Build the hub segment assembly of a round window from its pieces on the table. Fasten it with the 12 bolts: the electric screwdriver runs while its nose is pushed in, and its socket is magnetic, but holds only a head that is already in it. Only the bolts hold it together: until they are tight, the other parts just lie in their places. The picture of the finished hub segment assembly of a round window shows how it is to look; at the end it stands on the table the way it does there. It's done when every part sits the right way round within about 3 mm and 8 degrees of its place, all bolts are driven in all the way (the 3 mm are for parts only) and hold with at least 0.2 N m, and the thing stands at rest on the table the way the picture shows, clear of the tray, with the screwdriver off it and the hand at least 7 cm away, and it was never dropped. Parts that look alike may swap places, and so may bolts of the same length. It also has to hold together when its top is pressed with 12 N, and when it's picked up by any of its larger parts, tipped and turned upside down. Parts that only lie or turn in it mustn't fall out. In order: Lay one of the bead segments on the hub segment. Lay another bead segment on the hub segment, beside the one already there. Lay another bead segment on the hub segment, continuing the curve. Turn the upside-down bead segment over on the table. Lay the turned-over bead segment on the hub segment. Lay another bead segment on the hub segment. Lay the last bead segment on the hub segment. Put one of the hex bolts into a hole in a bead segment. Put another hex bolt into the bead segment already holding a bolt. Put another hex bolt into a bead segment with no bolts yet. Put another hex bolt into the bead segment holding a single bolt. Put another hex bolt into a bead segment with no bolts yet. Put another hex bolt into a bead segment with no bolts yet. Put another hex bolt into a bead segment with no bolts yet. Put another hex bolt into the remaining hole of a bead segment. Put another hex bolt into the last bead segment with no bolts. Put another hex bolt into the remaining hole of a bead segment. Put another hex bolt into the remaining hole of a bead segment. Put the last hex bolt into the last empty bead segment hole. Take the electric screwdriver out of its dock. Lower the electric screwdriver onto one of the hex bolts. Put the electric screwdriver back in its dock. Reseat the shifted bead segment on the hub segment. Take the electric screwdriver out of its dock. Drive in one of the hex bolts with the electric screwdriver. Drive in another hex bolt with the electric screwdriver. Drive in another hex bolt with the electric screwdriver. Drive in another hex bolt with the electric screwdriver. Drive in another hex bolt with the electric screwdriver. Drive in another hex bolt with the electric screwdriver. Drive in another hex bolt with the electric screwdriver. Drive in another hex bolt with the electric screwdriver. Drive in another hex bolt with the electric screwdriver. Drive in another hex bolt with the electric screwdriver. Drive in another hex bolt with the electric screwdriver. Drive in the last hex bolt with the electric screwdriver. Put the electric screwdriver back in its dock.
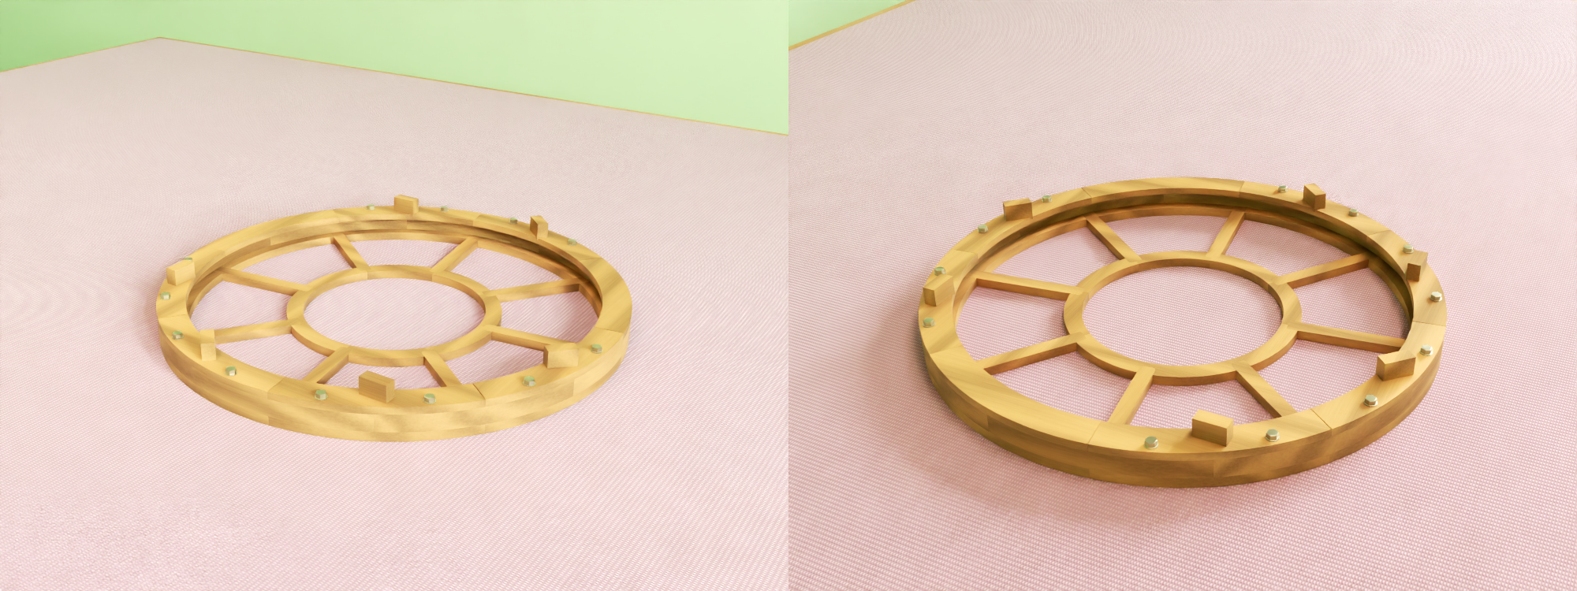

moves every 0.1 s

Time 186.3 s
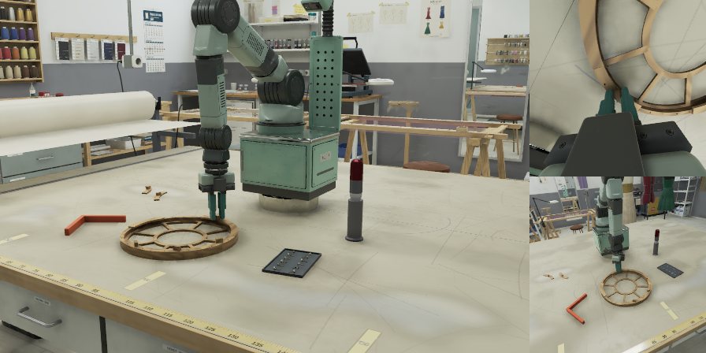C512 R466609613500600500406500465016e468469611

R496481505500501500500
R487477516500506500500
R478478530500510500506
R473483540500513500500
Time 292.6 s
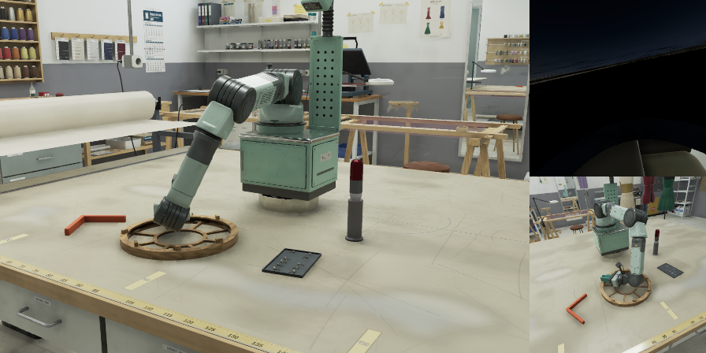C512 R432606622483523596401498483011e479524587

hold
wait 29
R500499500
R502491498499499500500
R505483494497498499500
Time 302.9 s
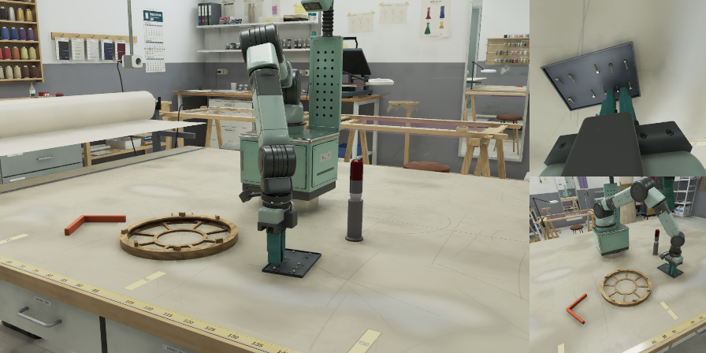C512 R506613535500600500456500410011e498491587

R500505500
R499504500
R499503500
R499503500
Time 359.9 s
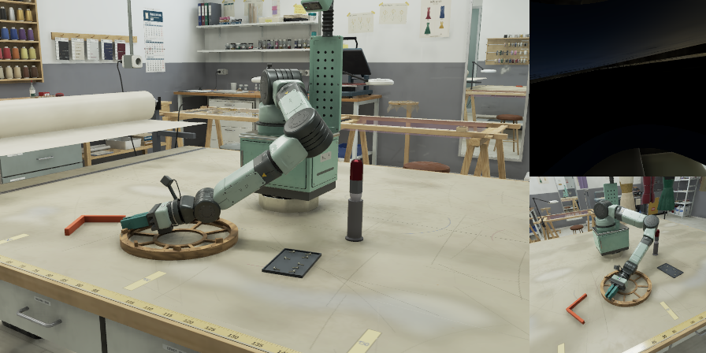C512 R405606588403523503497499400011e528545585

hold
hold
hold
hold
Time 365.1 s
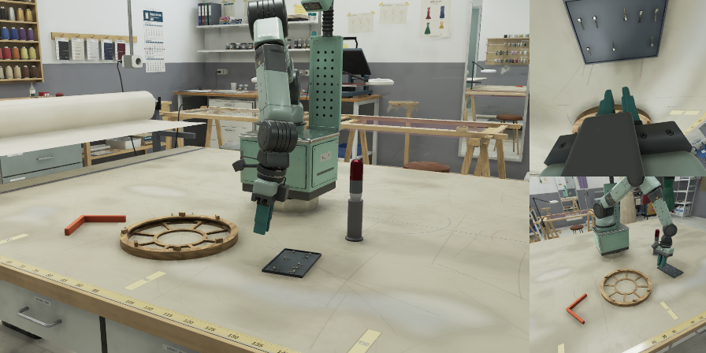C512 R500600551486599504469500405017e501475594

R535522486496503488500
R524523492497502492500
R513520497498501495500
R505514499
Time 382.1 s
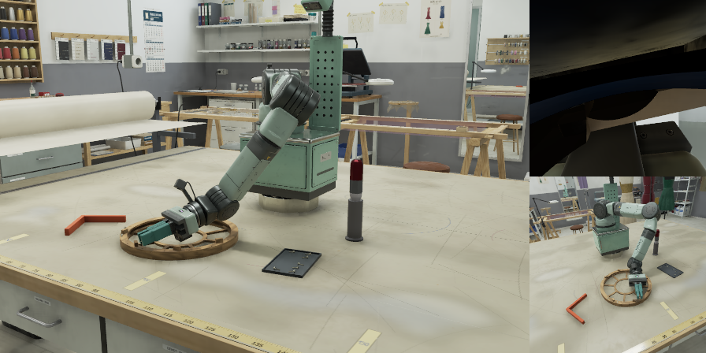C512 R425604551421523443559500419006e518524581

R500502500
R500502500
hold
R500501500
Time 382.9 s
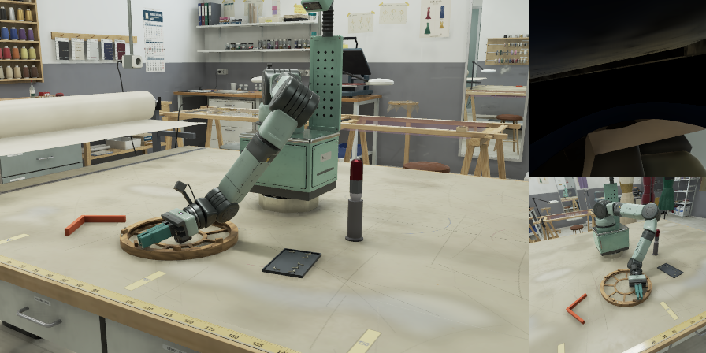C512 R425606551421523443559500419006e518525581

hold
hold
R500501500
hold
hold
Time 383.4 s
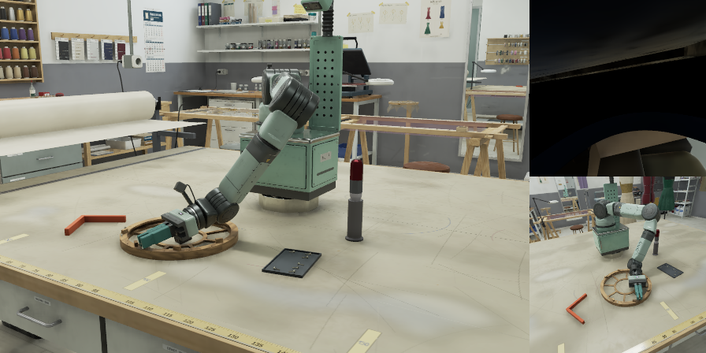C512 R425606551421523443559500419006e518526581

hold
hold
hold
hold
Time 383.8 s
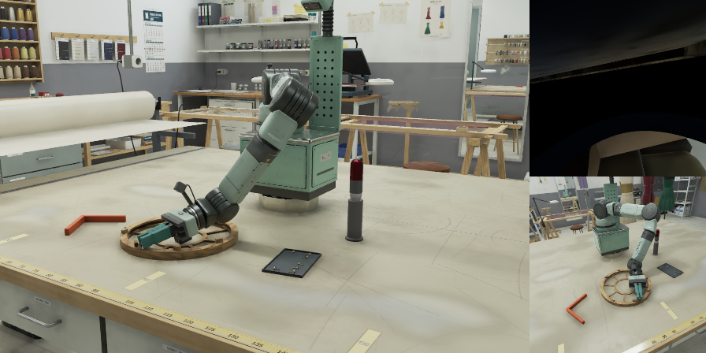C512 R425606551421523443559500419006e518526581

hold
hold
hold
hold
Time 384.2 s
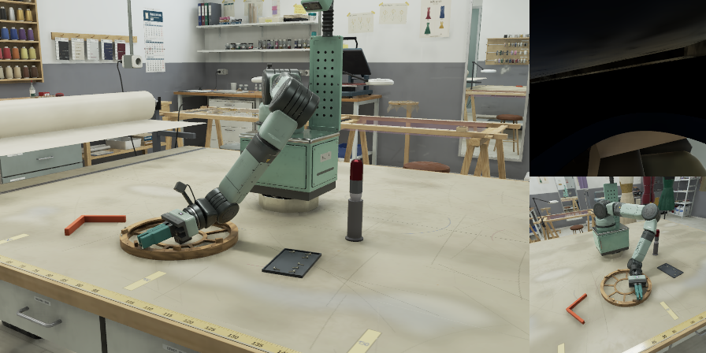C512 R425606551421523443559500419006e518526581

hold
R500501500
hold
hold
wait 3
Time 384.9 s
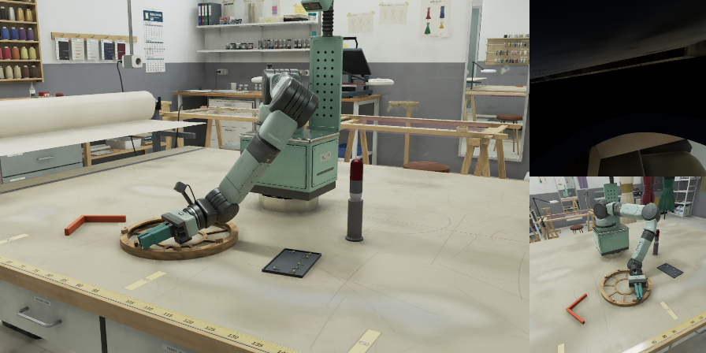C512 R425606551421523443559500419006e518526581

hold
hold
hold
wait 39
R500499499
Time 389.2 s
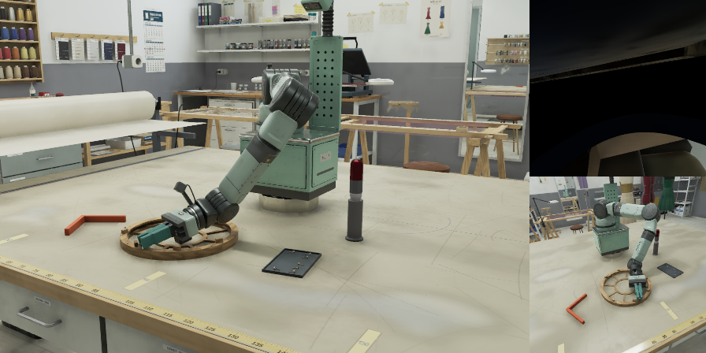C512 R425606551421523443559500419006e518526581

R500498499500500500500
hold
hold
R500500500
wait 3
R500501500
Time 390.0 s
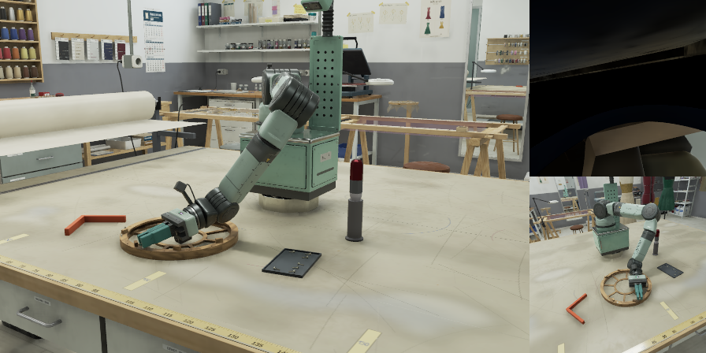C512 R425606551421523443559500419006e518525581

hold
hold
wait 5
R500501500
hold
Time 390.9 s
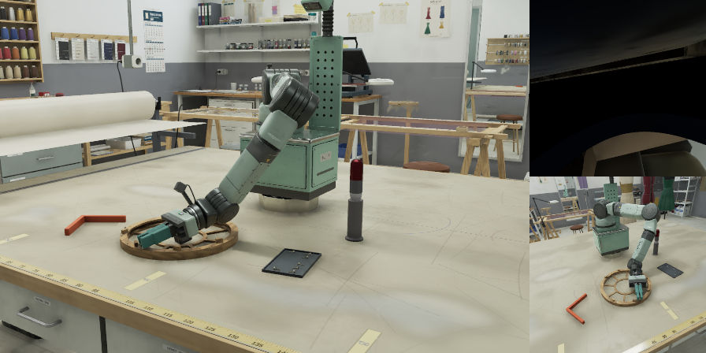C512 R425606551421523443559500419006e518526581

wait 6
R499501500
hold
hold
hold
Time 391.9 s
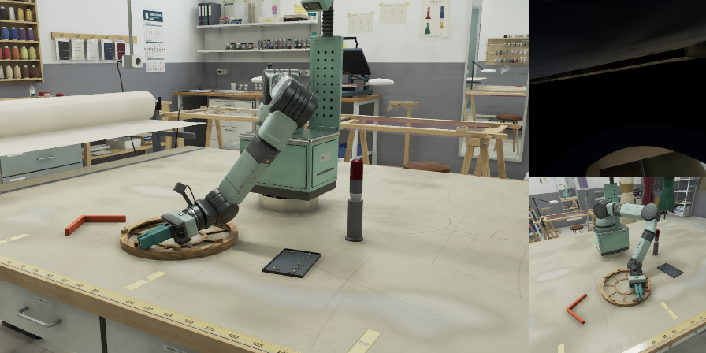C512 R425606551421523443559500419006e518526581

hold
hold
hold
hold
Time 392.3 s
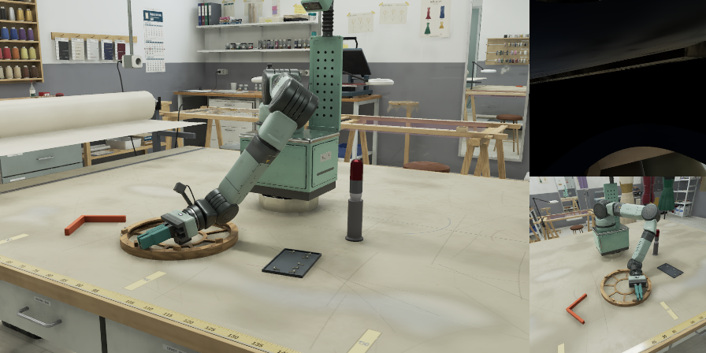C512 R424606551421523443559500419006e518526581

hold
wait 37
R500501500
R500501500500500500515
R500501500500500500505
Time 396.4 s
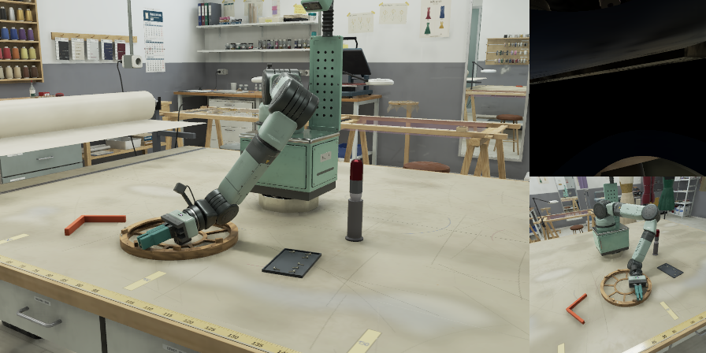C512 R424607551421523443559500419006e518526581

hold
hold
R500500500
hold
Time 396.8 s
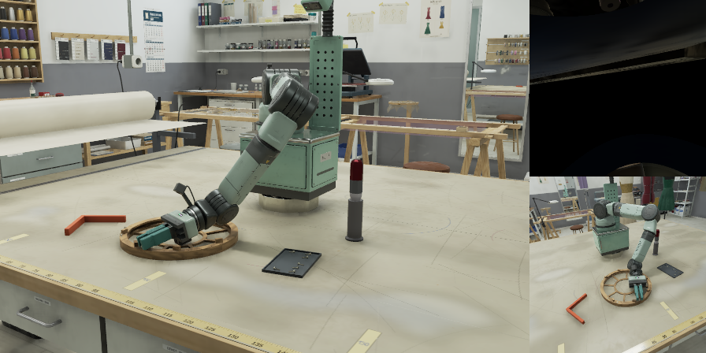C512 R425607551421523443559500419011e518526581

hold
hold
hold
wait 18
R500499500
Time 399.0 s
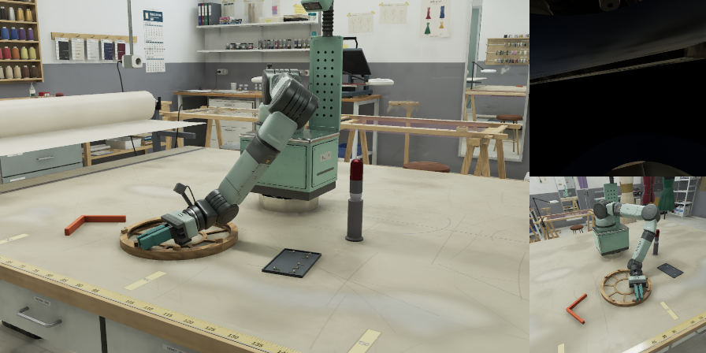C512 R425607551421523443559500419011e518526581

R503491500500501500500e507494500
R507482499500502500500
R521477497501505498500
R535477495503510496505
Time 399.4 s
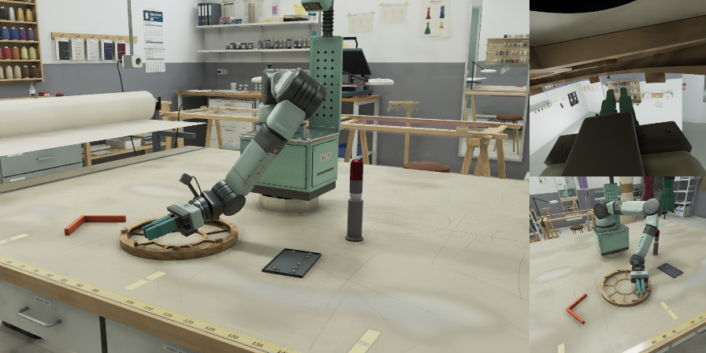C512 R430599550419525448554500416011e523520581

R547482493504513494500
R549487493505515491503
R549492492506515489500
R548497491505514487500
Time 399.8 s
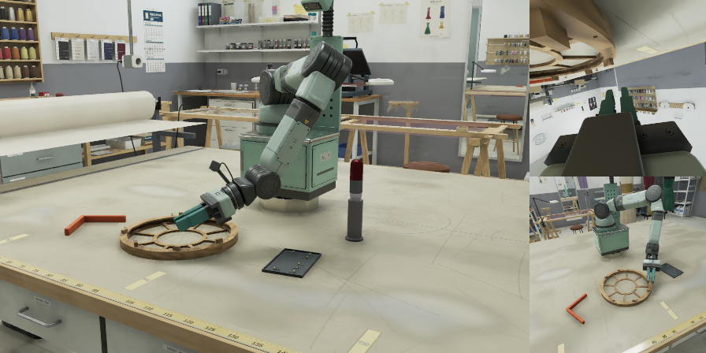C512 R450594547414539467536500407014e538504586

R546500491505512486500
R543500492505512485500
R540501493504512484500
R539501494503511483503
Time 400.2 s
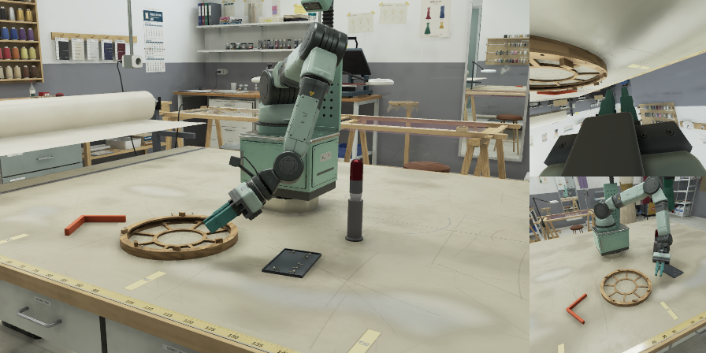C512 R468594544421558484520500402014e536491589

R537501494503511483500
R535501495503511483500
R533502496502510483500
R533503496501510483500
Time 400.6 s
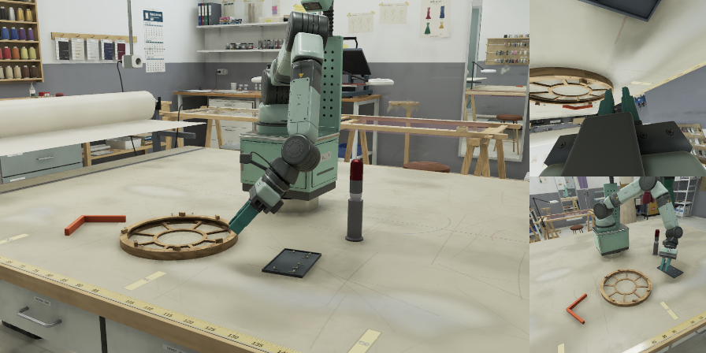C512 R483595542435576496505500400017e526483590

R532504496501510483500
R532505496500509482500
R531505496499509482500
R530505496499509482500
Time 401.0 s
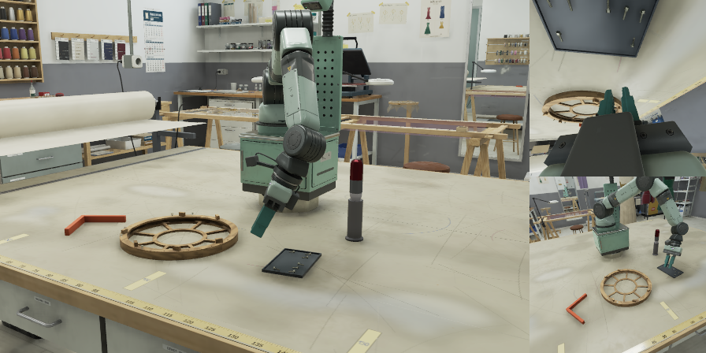C512 R496597540457590503491500400017e517481590

R530507496499508482500
R529509496498508483500
R529512496497508483500
R528514496496508482500
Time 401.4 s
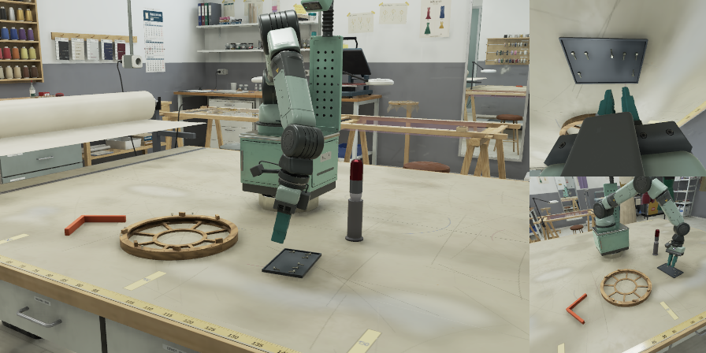C512 R508601538481598504480500402017e509482589

R526518496496508483500
R523521497497507485500
R516521498498504490500
R508518499498502495500
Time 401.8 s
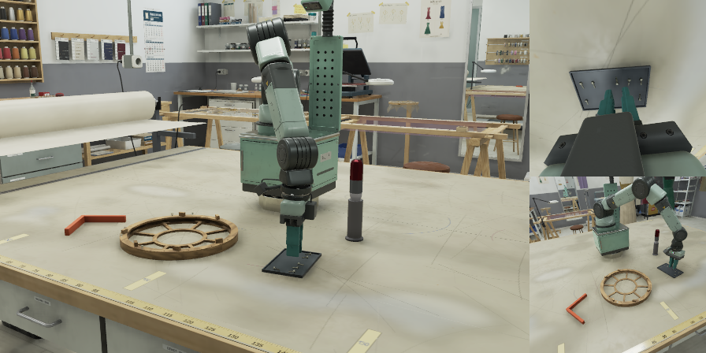C512 R517609537499600501472500404017e502488588

R503511499499501498500
hold
hold
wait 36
R500500500500500500494
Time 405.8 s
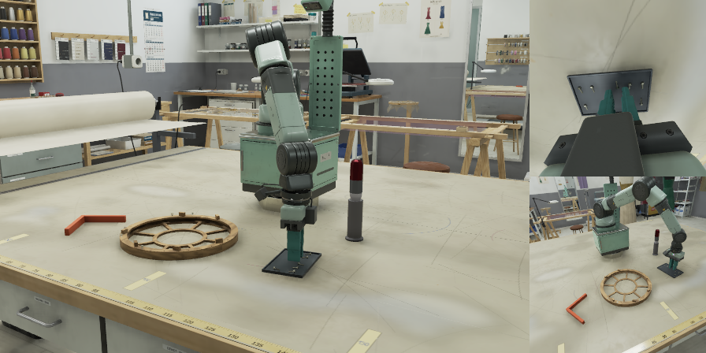C512 R517611537500600500471500404017e502490587

R500501500
R500503500
R500505500500499500500
R500505500
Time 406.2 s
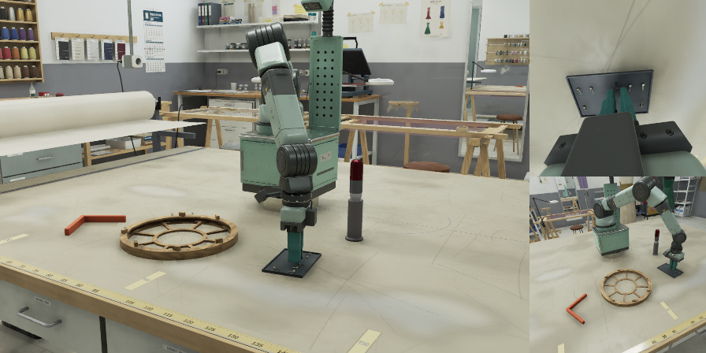C512 R517612537500600500472500404011e502491587

R500505500
R499504500
R499504500
R499503500
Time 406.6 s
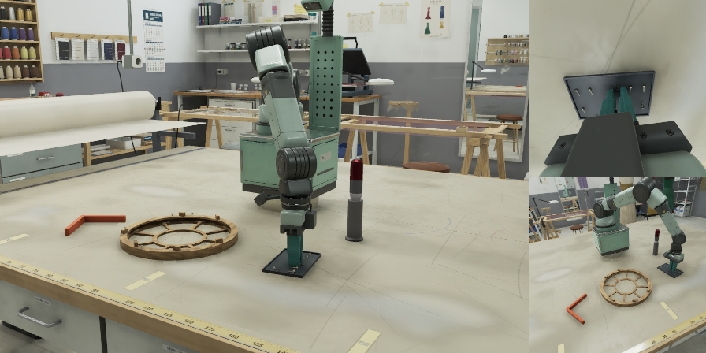C512 R517614537500600500472500404011e502492586

R500502500
R500502499
hold
R500501500
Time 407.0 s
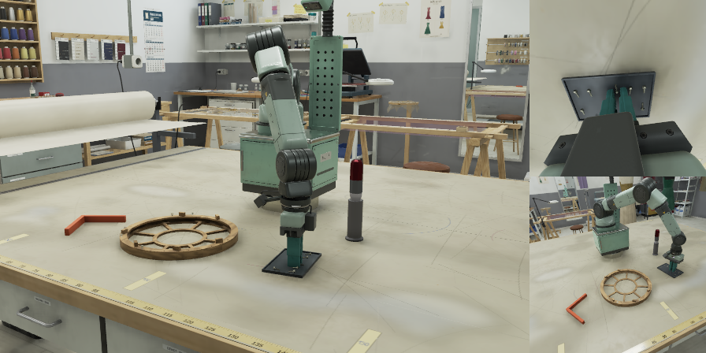C512 R517615537500600500472500404011e502493586

R501501500500500500489
hold
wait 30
R500500500
R500492502500501500500
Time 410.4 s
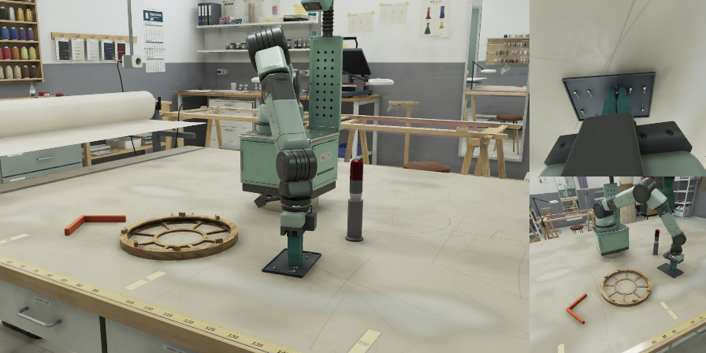C512 R517615536500600500472500404006e502493586

R499481504500502501500
R494473510502506505500
R490471518504511509500
R486475524505515510500
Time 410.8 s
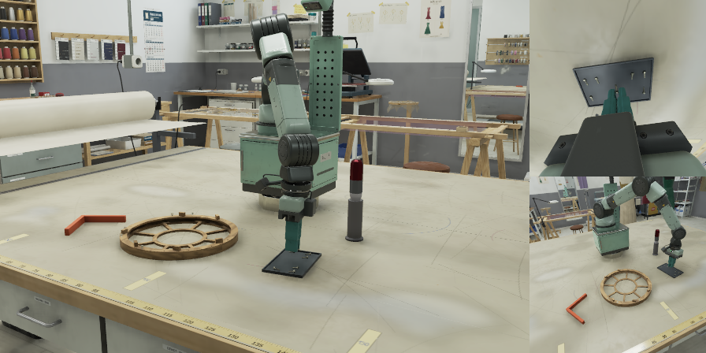C512 R515605541493600503464500407006e505483589

R485481525505516511500
R485486525506515511500
R486488525507515511500
R485491525508516510500
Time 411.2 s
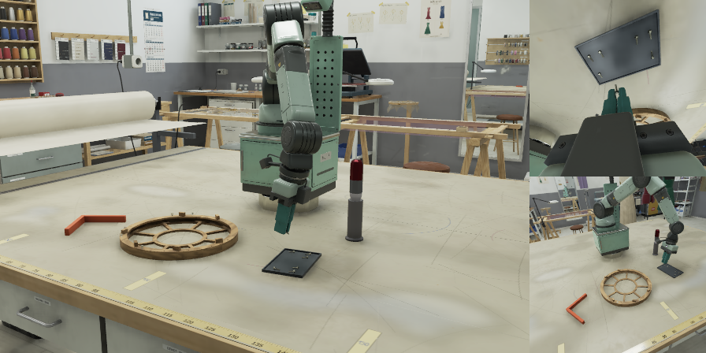C512 R509598551480597513444500417006e512476592

R486492525508516510500
R486494525508515510500
R487496525509515509500
R486497525510516508500
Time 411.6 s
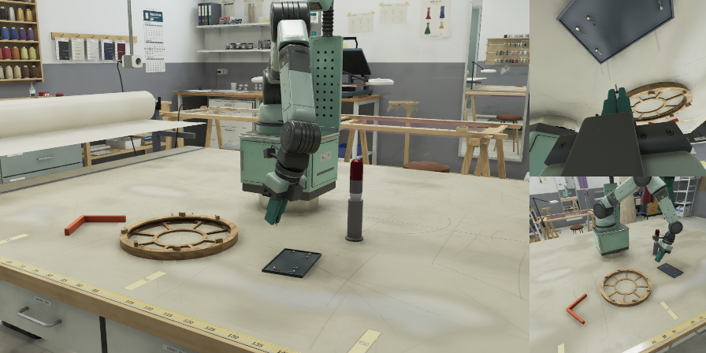C512 R503596562472591530427500432006e516476592

R487497525510516508500
R487497523510515507500
R487497523510515506500
R486497524511516506500
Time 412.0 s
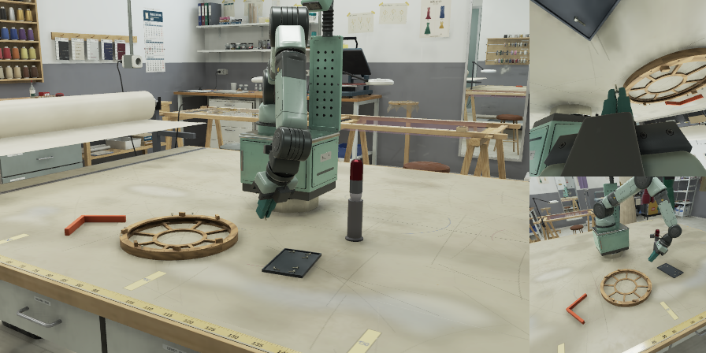C512 R497594572472583549413500450006e514479591

R487498523511516506500
R487498523512516505500
R488498523512515504500
R488499522512515503500
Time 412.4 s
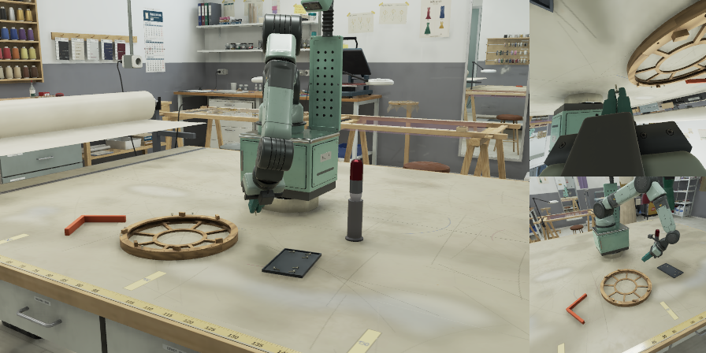C512 R492593582480571567404500471006e510485588

R486500521512515502500
R485501522512516502500
R485501522512516502500
R486502522512516501500
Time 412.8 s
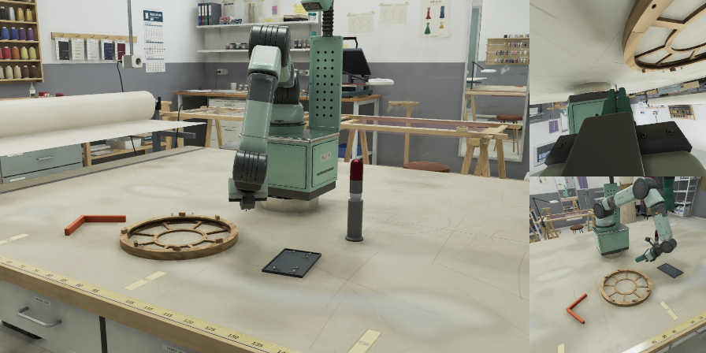C512 R486593591495558581400500494006e502492586

R486502521512515500500
R485502521513515499500
R485503520513516498500
R485505520512516498500
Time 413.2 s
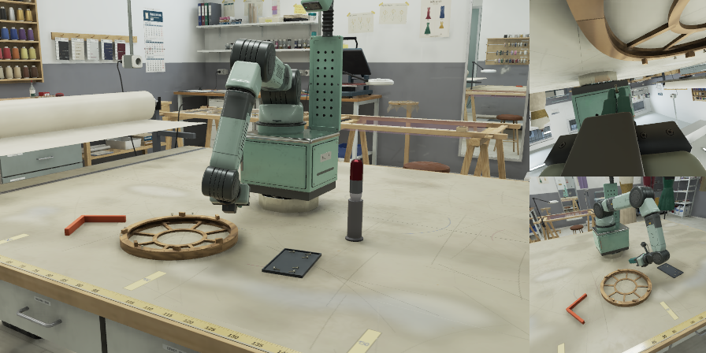C512 R480594599515542589401500516006e491501586

R485507520511515498500
R486511519511514497500
R486514518510513496500
R490515513507510497500
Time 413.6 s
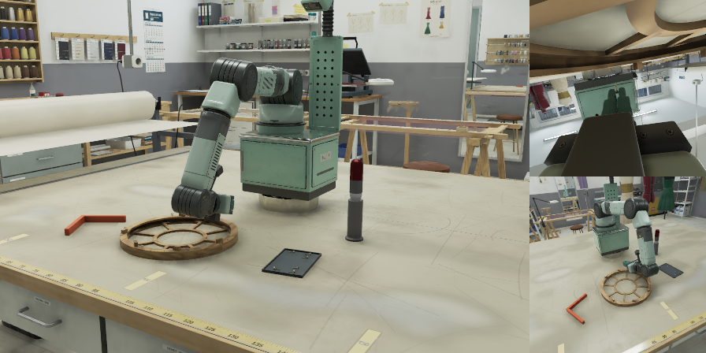C512 R474599607535527590407500536006e479513588

R494515508504506499500
R498511503
hold
R500501499500500500500
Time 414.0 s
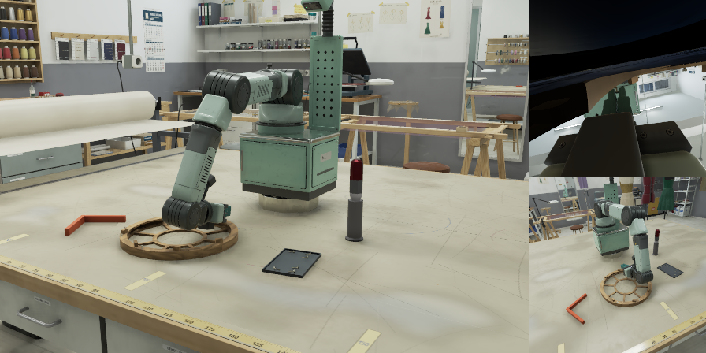C512 R473603609540523589409499541006e475519589

hold
hold
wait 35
R500501501
R500502501
